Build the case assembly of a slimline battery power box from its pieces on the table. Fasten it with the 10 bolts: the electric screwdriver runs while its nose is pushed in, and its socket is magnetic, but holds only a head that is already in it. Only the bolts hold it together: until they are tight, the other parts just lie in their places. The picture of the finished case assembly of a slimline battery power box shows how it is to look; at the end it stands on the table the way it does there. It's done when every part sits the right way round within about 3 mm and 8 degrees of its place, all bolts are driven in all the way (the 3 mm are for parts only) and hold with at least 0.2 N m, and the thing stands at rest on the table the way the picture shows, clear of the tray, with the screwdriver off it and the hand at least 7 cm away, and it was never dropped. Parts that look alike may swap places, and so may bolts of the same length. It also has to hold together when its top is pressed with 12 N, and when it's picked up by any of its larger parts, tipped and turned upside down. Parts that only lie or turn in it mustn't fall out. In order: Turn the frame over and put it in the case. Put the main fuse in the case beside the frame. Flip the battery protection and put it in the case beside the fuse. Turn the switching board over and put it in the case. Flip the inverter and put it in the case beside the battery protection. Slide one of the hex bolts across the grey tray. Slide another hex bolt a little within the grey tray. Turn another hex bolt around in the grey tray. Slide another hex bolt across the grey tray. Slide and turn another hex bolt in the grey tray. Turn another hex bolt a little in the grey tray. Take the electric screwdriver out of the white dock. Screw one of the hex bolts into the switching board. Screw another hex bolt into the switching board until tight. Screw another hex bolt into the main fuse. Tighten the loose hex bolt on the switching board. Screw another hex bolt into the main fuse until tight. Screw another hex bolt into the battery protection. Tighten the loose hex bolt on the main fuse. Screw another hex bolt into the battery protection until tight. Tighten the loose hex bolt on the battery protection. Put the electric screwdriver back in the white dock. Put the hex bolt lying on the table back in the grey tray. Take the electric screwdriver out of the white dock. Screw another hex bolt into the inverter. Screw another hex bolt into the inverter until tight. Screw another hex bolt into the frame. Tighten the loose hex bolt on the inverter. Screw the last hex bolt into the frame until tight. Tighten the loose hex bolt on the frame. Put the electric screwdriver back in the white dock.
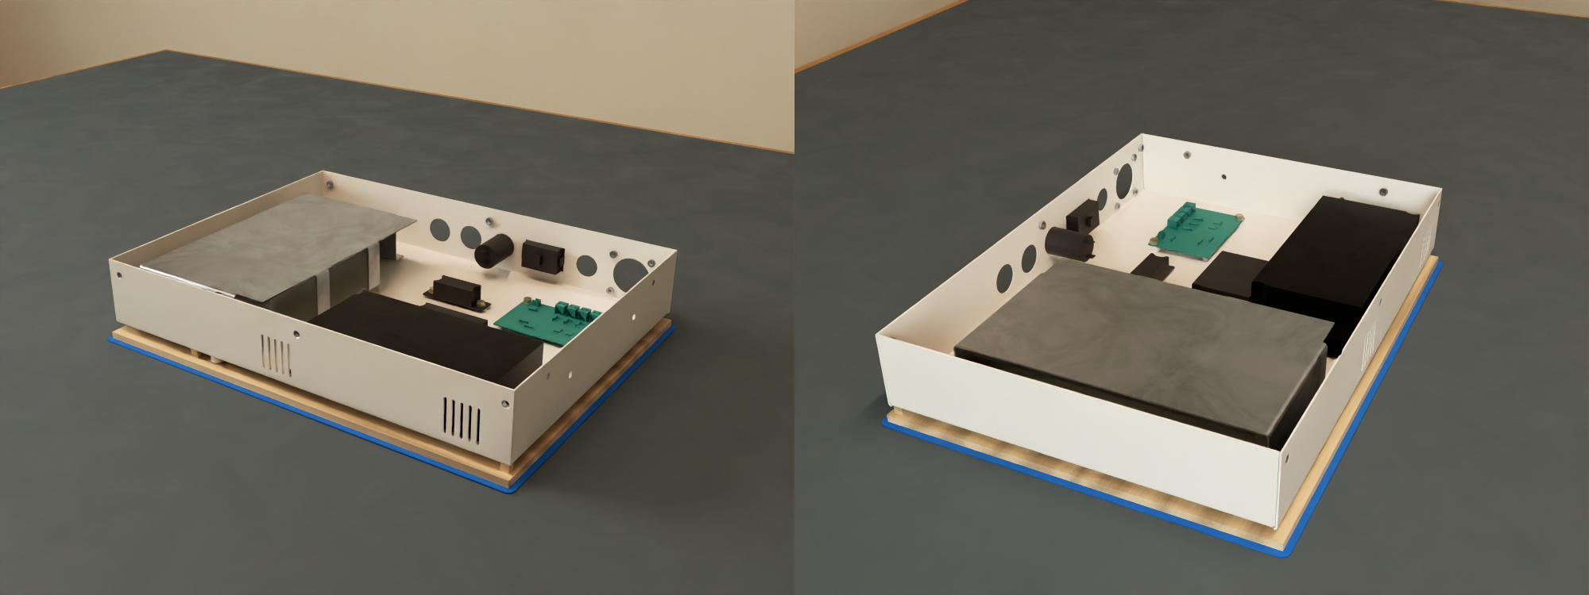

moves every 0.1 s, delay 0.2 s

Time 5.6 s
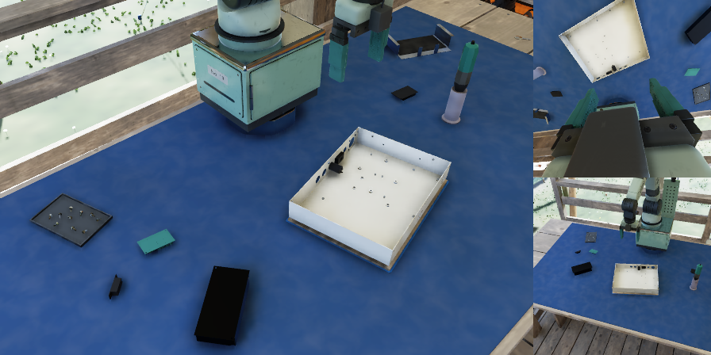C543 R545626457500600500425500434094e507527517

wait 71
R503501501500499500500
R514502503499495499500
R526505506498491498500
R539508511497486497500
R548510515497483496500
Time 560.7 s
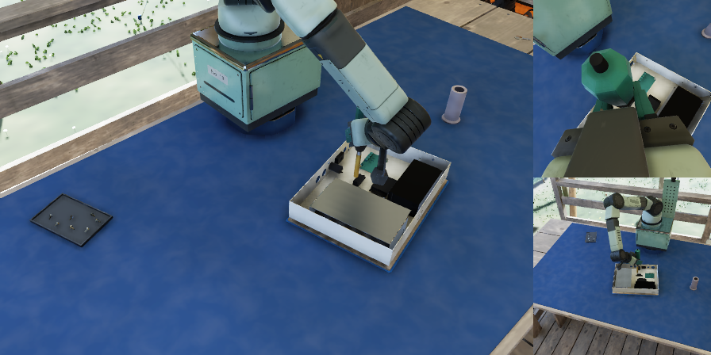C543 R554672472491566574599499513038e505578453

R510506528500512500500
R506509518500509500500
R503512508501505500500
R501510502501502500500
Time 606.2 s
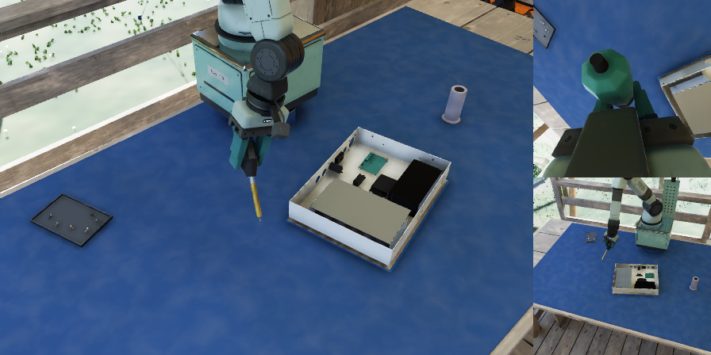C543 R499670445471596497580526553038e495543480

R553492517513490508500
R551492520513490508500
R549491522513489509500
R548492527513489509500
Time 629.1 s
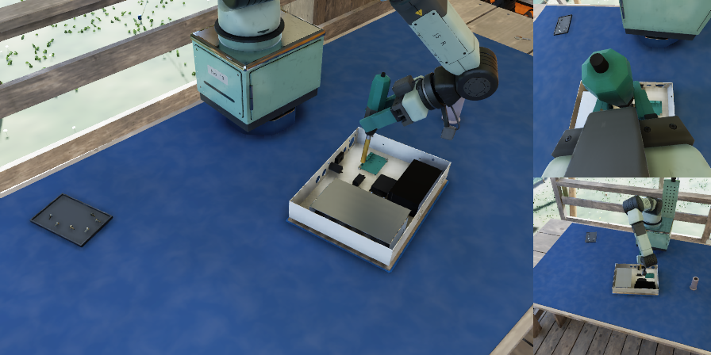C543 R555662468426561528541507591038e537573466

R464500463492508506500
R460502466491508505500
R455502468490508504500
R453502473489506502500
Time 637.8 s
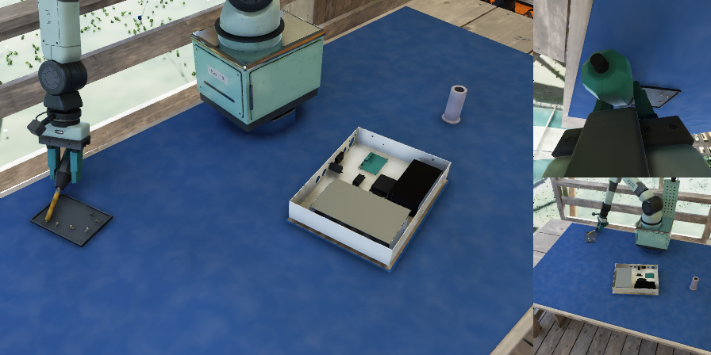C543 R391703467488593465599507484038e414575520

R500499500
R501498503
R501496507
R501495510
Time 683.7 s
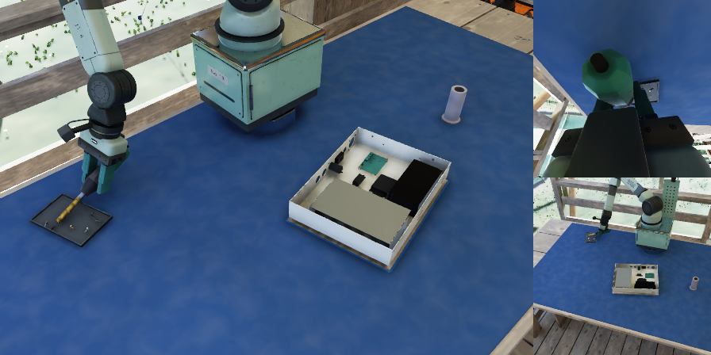C543 R410702461468592478580514442038e413580516

R498502498
R499503498501500500500
R499501498
R499500498
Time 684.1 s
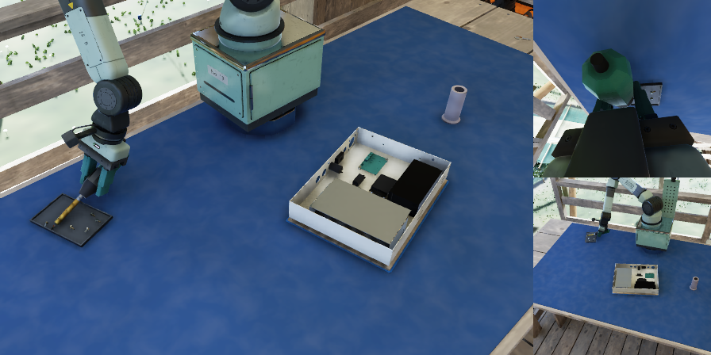C543 R409703460463591482580521444038e414581512

R498500497
hold
hold
R500500501
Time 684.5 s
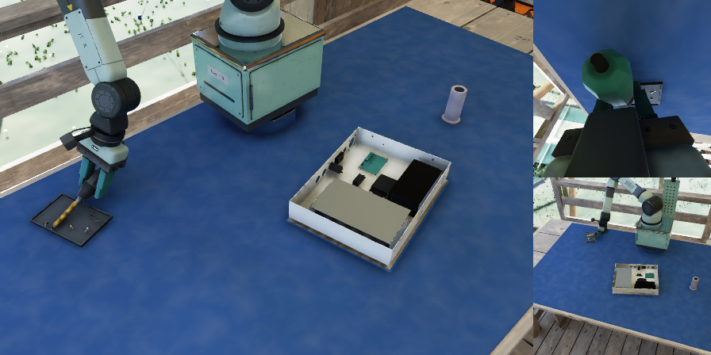C543 R408703459463591482580521444038e414581511

R501499502
R504497505
R506495508
R505496506
hold
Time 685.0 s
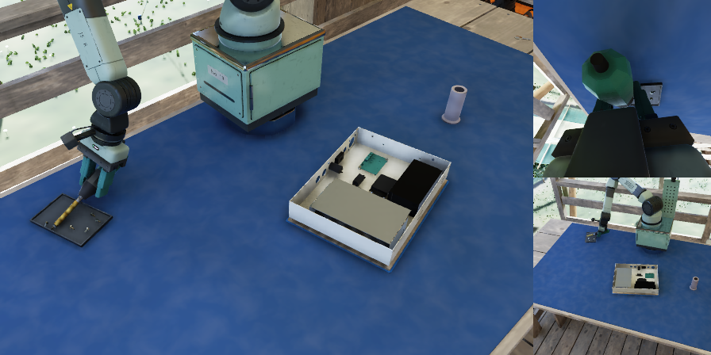C543 R409703460464591482580521444038e414580512

hold
hold
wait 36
R500499501498500498500
R499499500496501495500
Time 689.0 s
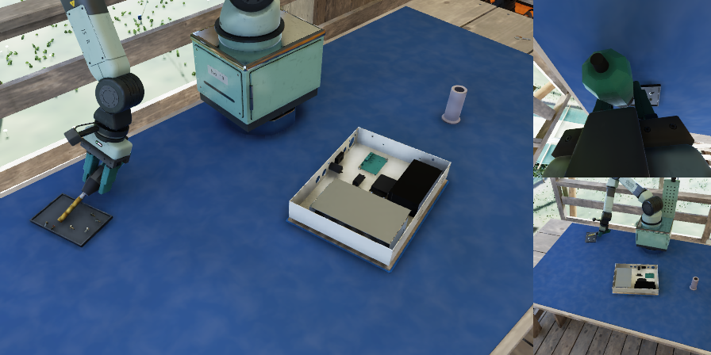C543 R410702461464591482580521444038e414579512

R498499500494501492500
R497499500493501491500
R497499500493501491500
R498499500493501491500
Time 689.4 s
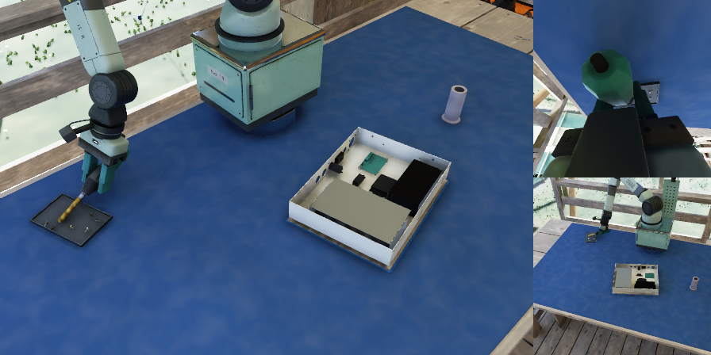C543 R409702461472593475581508442038e412579519

R498500500495501493500
R498501498
R498501497
R499501497
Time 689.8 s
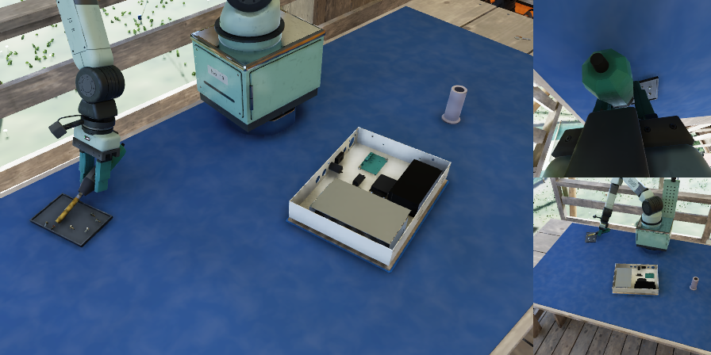C543 R408703461481593469581497441038e411580524

R498501498
R498500498
R498499498
hold
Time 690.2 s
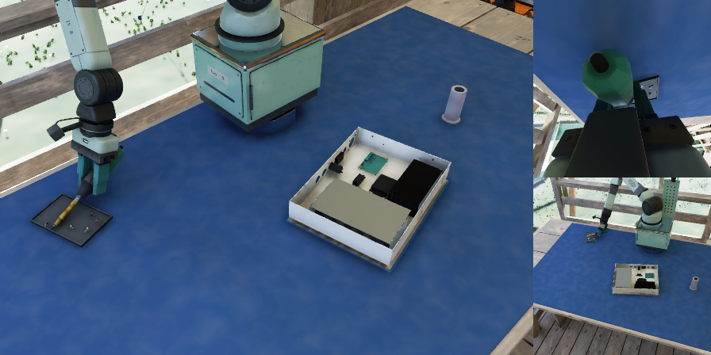C543 R408703460480593468581497441038e411581524

R500499501
R501499502
R503497504e498501508
R505495507
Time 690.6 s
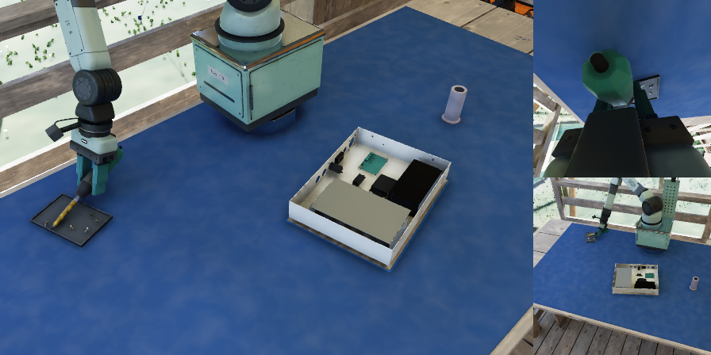C543 R408703460481593469581497441038e411581523

R505495507
hold
hold
hold
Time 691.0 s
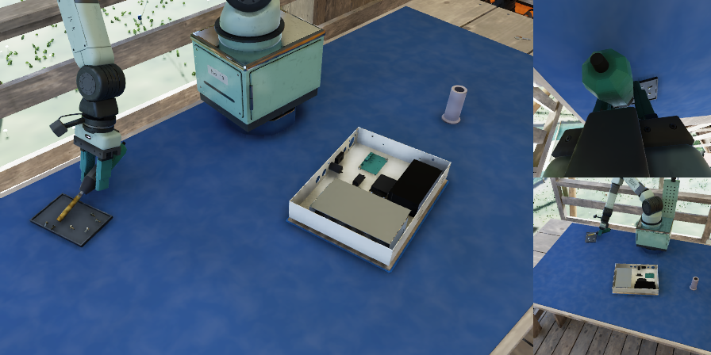C543 R409702462481593469581497441038e411580527

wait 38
R500498501500500499500
R500498500497502496500
R499499498494504492500
R500500497492505489500
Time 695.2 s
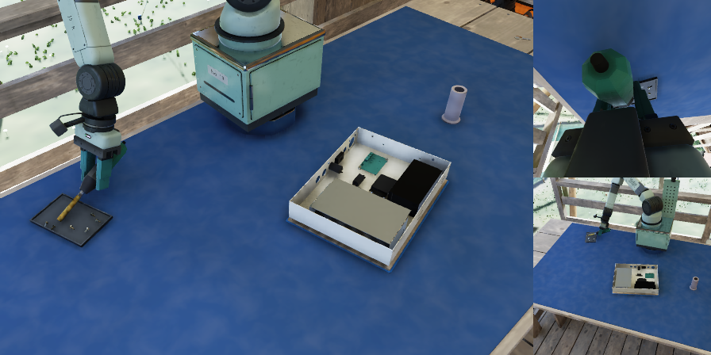C543 R409702462482593467580494440038e411580528

R500500497492505488500
R500501497494504492500
R499502497
R499501497499500499500
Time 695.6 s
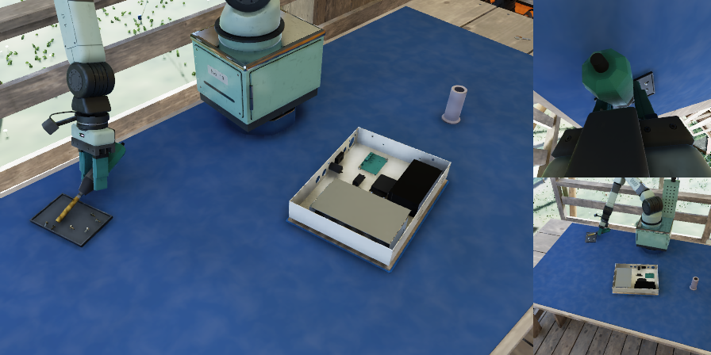C543 R409702461493591459574476436038e409583533

R498500497
R497500497
R498499497
R498499498
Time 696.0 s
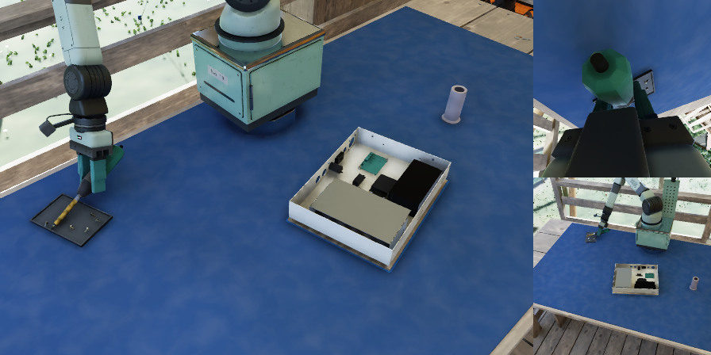C543 R408703459494590458573475437038e409584532

R499499499
hold
hold
hold
hold
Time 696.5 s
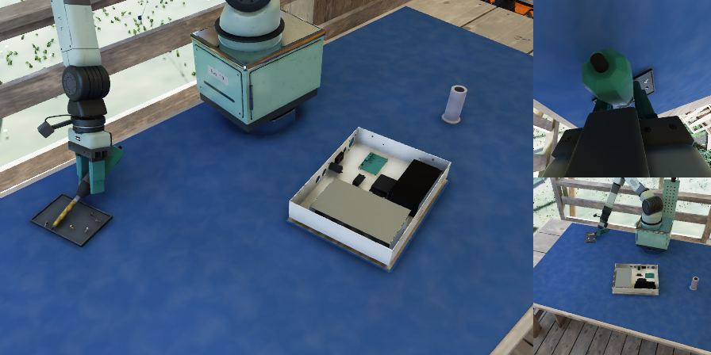C543 R408703459494591458573475437038e409583531

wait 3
R500499500
R501499502
R503497504
R505495507
R505494506
hold
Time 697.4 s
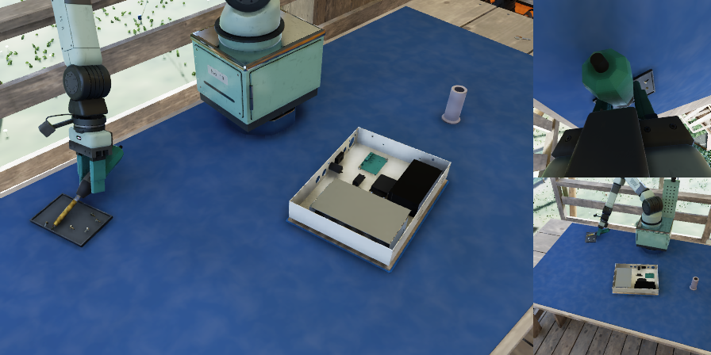C543 R409702460494590458573475437038e409583534

R501498501
hold
hold
hold
hold
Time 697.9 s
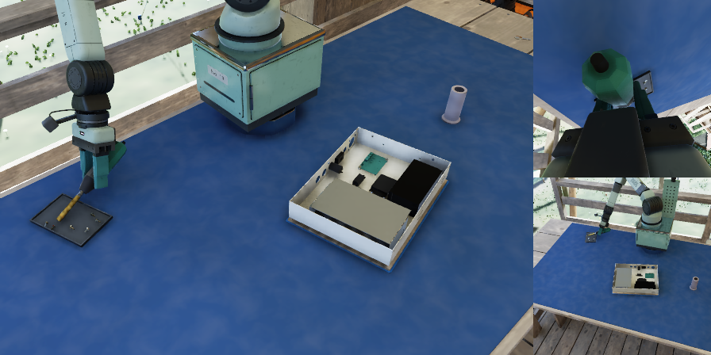C543 R410701461494590458573475437038e409583535

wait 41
R500500500499501497500
R499500499496503494500
R499500498494504491500
R500500498493505490500
R499500497494504492500
R499502497
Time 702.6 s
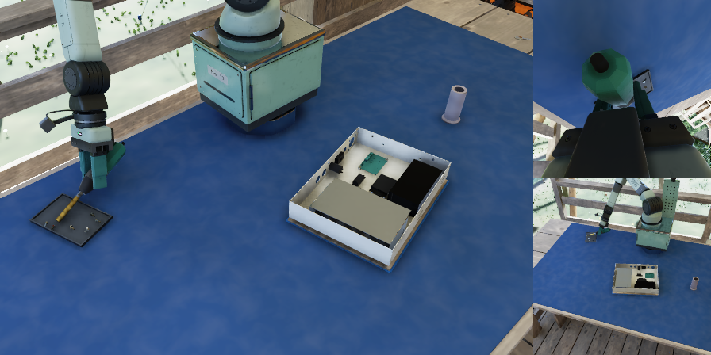C543 R410702461501588452568464436038e409584537

R499503497
R499502498
R498500498
R497500497
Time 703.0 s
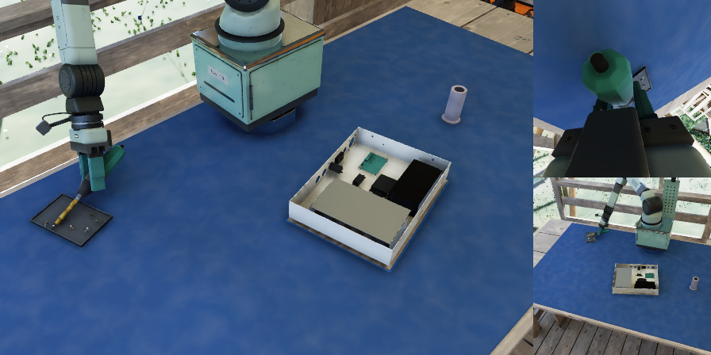C543 R409703459504586449564459435038e408587538

hold
hold
hold
hold
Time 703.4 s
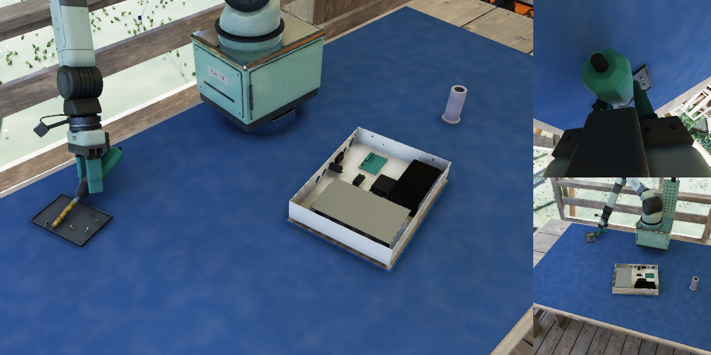C543 R408703458503586448564459436038e408586536

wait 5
R501500501
R502499503
R505497506
R506495508
R505494506
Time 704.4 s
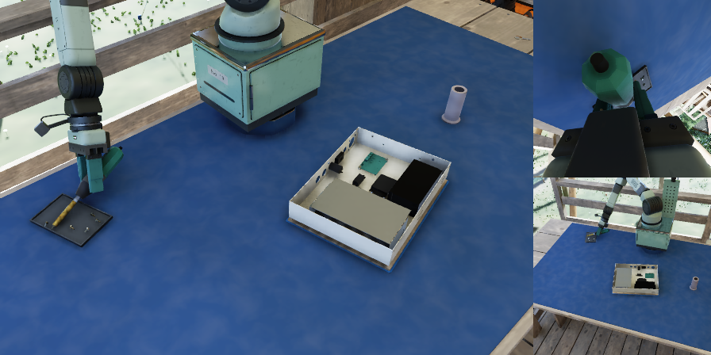C543 R409703460504586449564459435038e408586538

hold
R501498501
hold
hold
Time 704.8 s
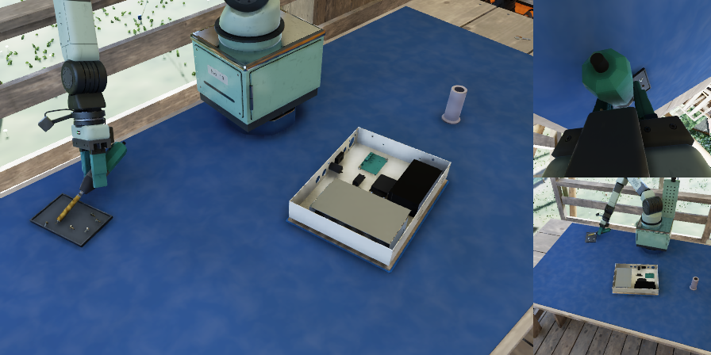C543 R410701461504586449564459435038e409585540

hold
hold
hold
hold
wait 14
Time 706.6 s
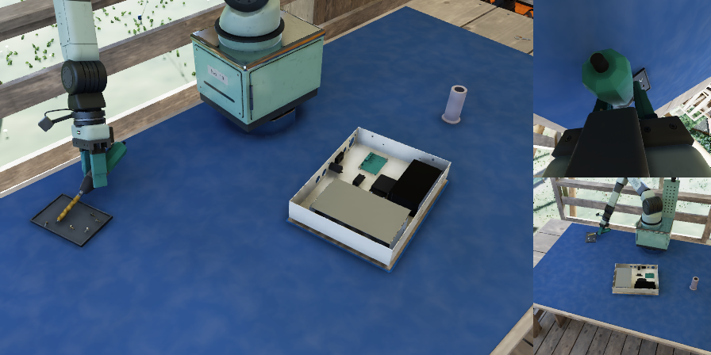C543 R410701461504586449564459435038e409585540

hold
hold
hold
hold
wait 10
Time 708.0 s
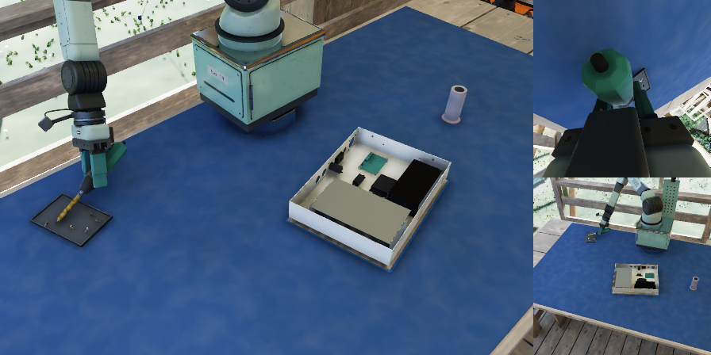C543 R410701461504586449564459435038e409585540

hold
hold
hold
hold
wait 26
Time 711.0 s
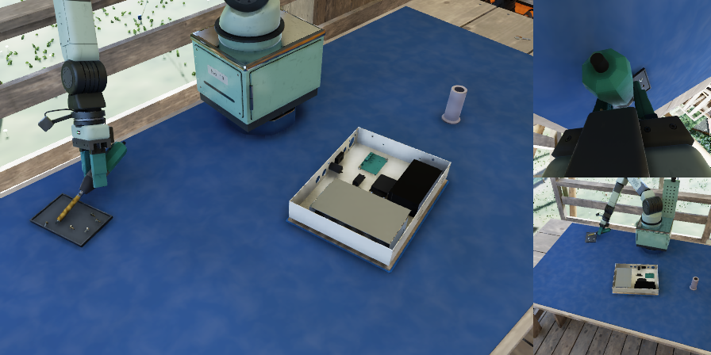C543 R410701461504586449564459435038e409585540

hold
hold
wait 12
R501493500501500500500
R503483498502500499500
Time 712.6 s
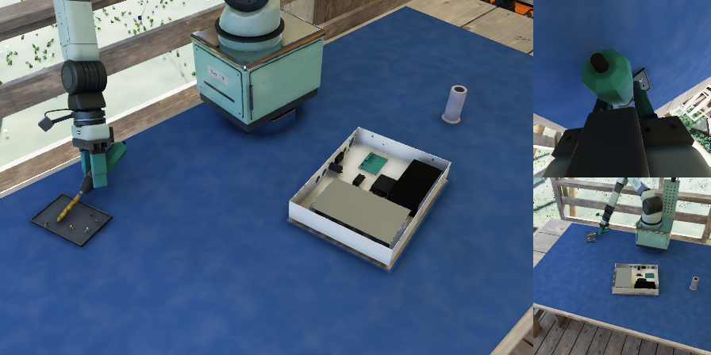C543 R410701461504586449564459435038e409585540

R506472496504501497500
R510461492505501496500
R516456486506502496500
R525459479507502495500
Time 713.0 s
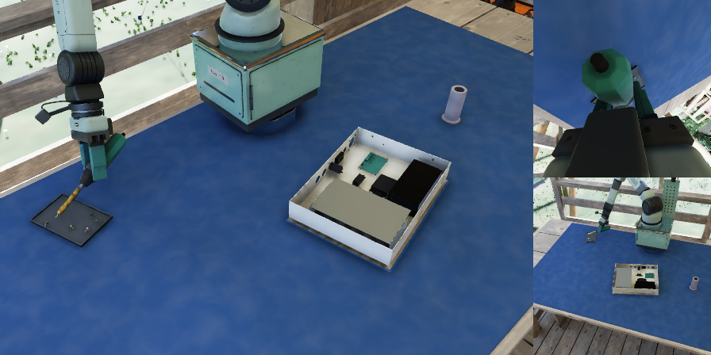C543 R413691460506588453562460433038e418567525

R535468475507502494500
R541480474508502494500e546478457
R544488474508502495500
R546490473507502495500
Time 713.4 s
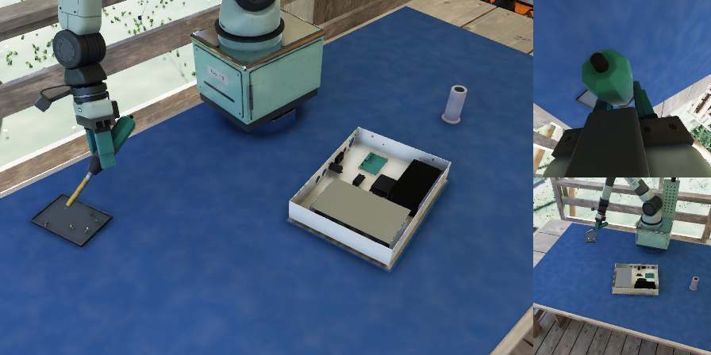C543 R426678450512592462557462427038e440551502

R546491475506502494500
R548490475507502494500
R549490477507502494500
R551490480507502494500
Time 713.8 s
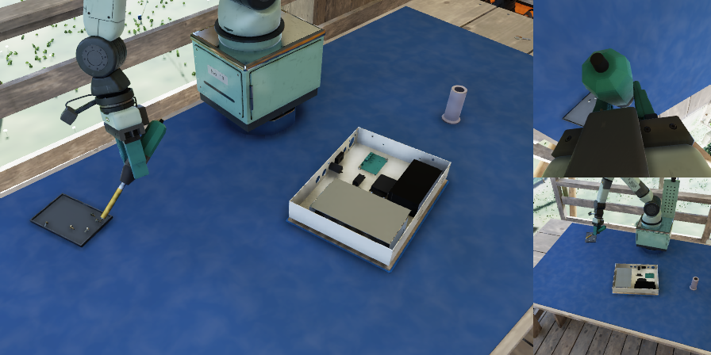C543 R446674439518594471551466421038e458547488

R550492484507502494500
R552492485507502494500
R553493488507503494500
R556494490507502493500e526500492
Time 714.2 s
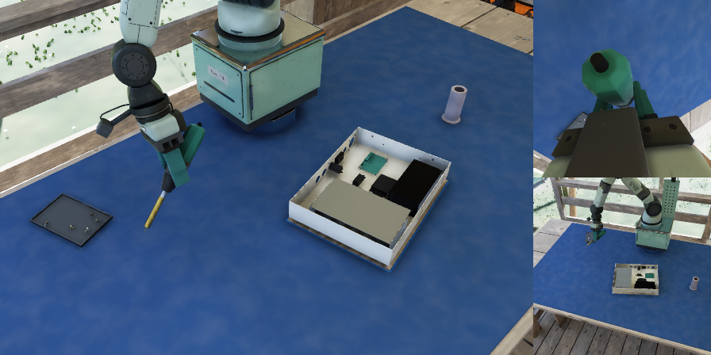C543 R468671431526595480546470417038e474546481

R555494492506502493500
R555493494507502493500
R556492497507502493500
R555493501507503492500
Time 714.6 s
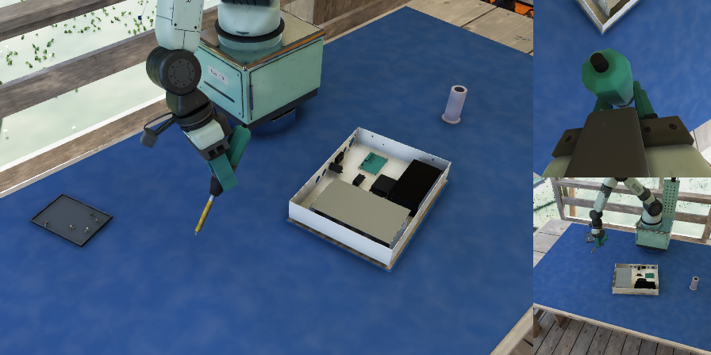C543 R492668428534593489541475412038e485546478

R555493504507503492500
R555494507507502492500e516500499
R556494510507502492500
R553494514507503492500
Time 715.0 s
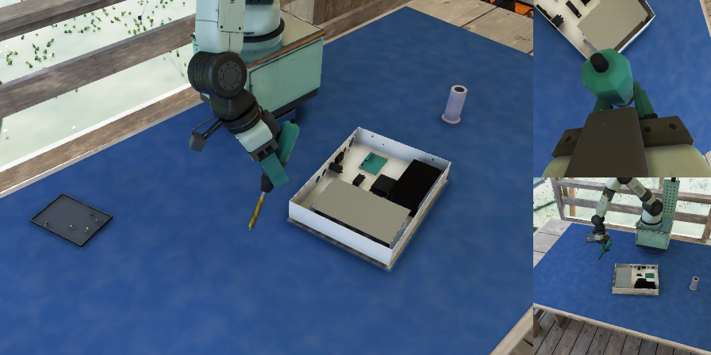C543 R515666429544590497535480408038e494546477

R552494519507502492500
R550494522507502492500e509499502
R549494525507503492500
R546495528507503492500
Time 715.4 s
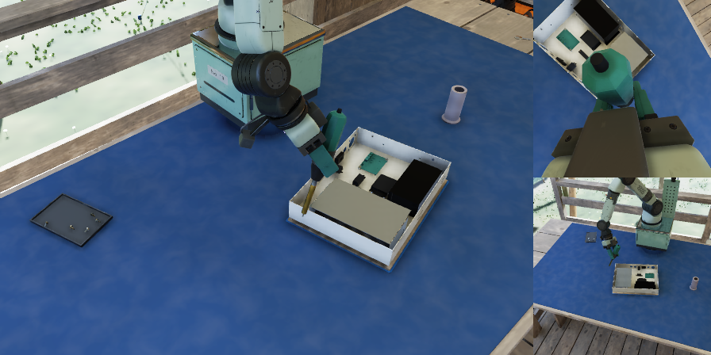C543 R538664437554584504530486405038e500546477

R542497532507502492500
R539497536507502491500
R534501536507502491500
R528508534507502491500e497511487
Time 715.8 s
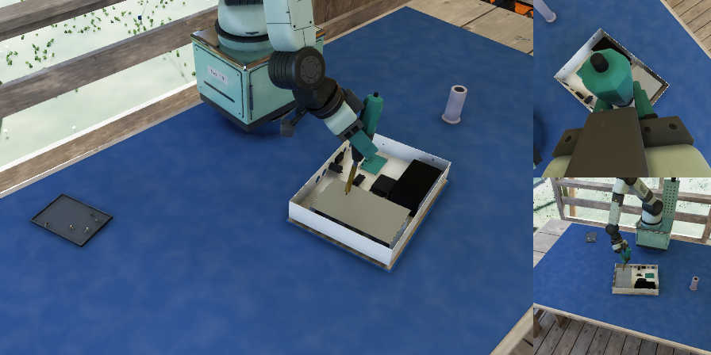C543 R557663450564576510524493403038e503545478

R520517527506502492500
R509525514505502494500
R502527506503502496500
R500521502501501498500
